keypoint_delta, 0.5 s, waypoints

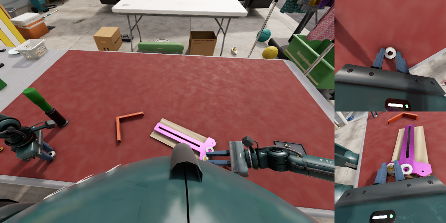R 161 518 190, -89 42 16, 18 1 98, 21. L -483 544 218, -1 100 0, 48 1 -88, 31. Base. Camera 1320, 0 78 63, 100 0 0

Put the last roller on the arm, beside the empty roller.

R493453533483466467489466523 L526446500520499523534499505 B500500500
